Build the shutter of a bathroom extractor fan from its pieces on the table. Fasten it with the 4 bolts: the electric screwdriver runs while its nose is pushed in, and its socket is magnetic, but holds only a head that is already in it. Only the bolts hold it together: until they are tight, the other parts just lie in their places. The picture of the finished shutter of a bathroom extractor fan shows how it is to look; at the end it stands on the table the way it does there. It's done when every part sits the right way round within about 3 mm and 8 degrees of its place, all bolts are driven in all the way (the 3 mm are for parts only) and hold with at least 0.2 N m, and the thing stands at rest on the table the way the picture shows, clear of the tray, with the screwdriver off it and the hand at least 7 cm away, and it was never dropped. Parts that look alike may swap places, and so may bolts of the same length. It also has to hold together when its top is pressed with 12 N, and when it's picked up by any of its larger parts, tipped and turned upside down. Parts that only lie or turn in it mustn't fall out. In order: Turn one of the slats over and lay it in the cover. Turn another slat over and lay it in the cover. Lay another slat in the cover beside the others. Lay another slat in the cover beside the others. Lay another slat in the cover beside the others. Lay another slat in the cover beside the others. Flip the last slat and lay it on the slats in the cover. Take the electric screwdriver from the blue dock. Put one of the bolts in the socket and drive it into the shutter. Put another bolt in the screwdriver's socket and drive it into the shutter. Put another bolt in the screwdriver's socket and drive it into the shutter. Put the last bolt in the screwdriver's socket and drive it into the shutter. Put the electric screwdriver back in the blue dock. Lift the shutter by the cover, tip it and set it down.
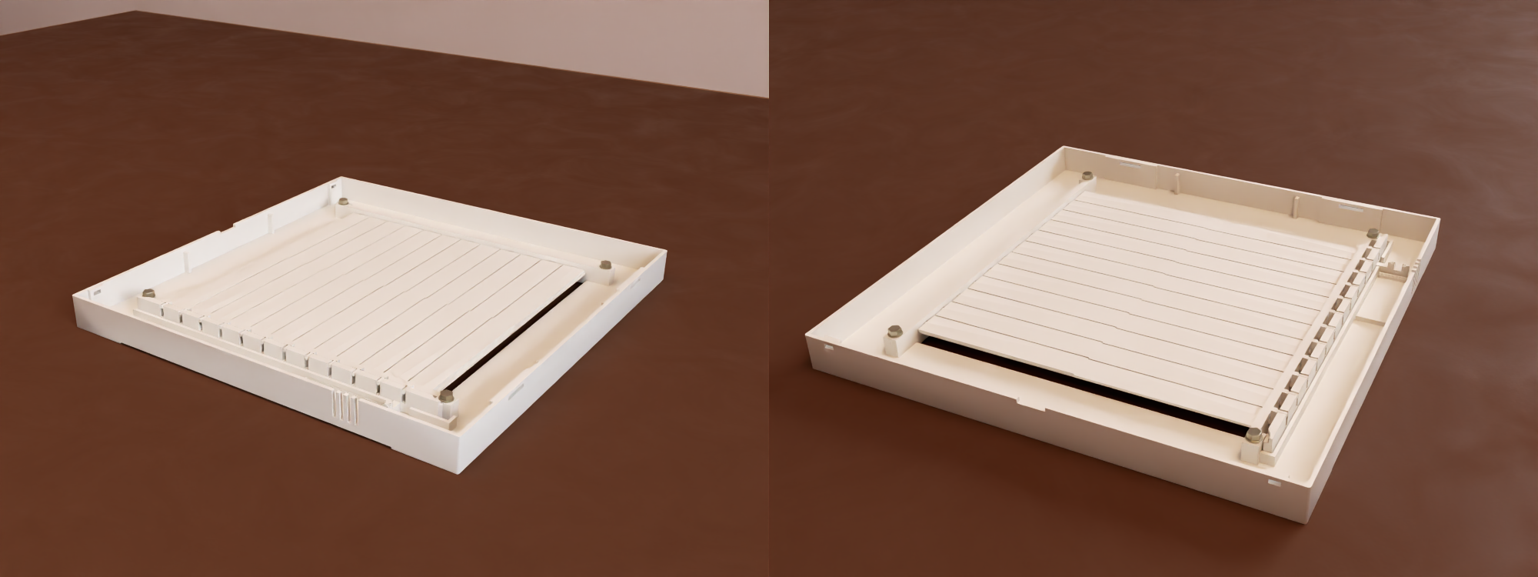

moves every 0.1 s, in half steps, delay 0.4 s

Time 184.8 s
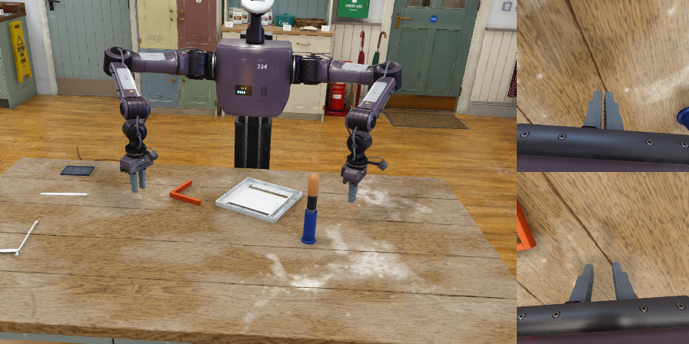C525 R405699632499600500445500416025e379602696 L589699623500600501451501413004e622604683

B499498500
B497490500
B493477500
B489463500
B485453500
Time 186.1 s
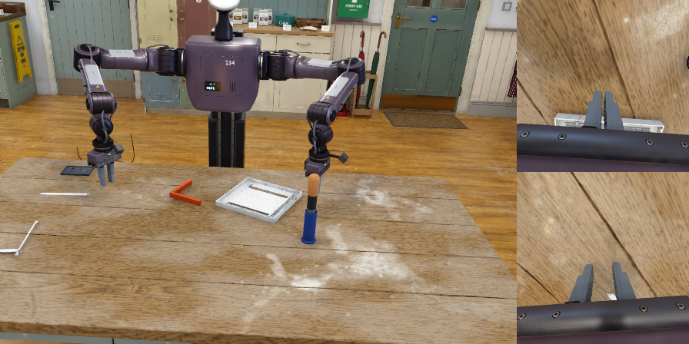C525 R372699644500600500445500416025e347602708 L557699634501600500451501413004e590604695

hold
hold
hold
hold
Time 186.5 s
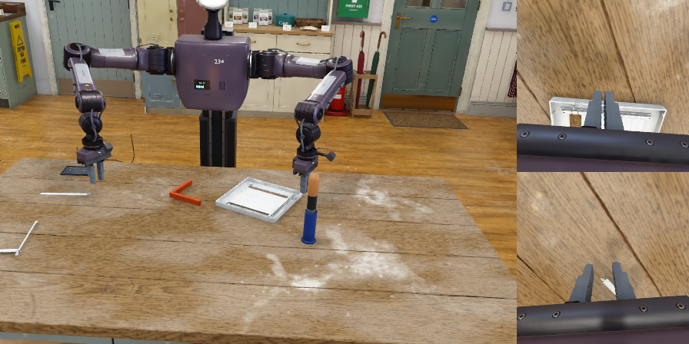C525 R365699647500600500445500416025e340602710 L550699637501600500451501413004e583604697

hold
hold
hold
hold
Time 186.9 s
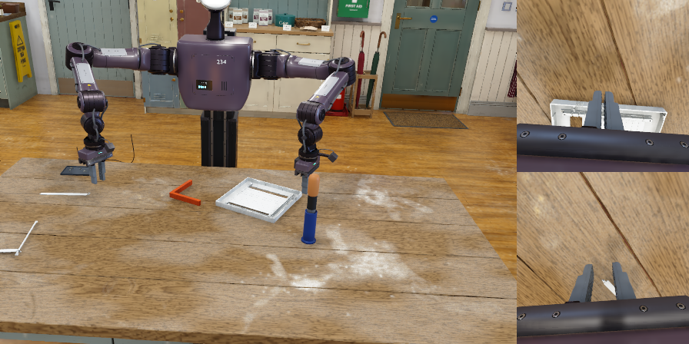C525 R366699647499600500445500416025e340602710 L550699637500600500451501413004e583604697

hold
hold
R489498506500518500500
R473498507500544500500
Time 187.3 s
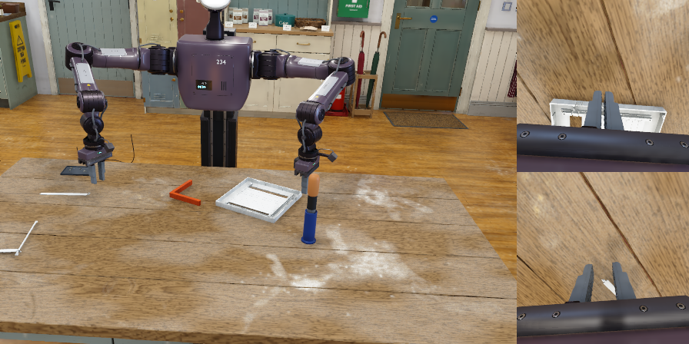C525 R366699647499600500445500416025e340602710 L550699637500600500451501413004e583604697

R462500510500560500500
R457498511500568500500
R455498511500572500500
R455498511500574500506
R455498511499574501500
